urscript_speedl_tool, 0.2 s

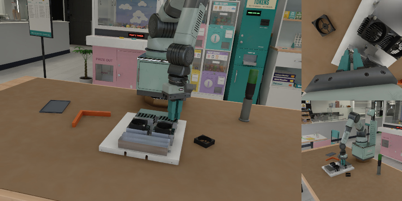R 109 343 829, 0 100 0, -88 0 -47, 15. Camera 428, 2 33 94, 100 -7 0

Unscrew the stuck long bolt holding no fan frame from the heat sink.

speedl(in_tool([0.000, 0.006, 0.018, 0.00, -0.01, -0.04]), a=5)
rq_move(215)
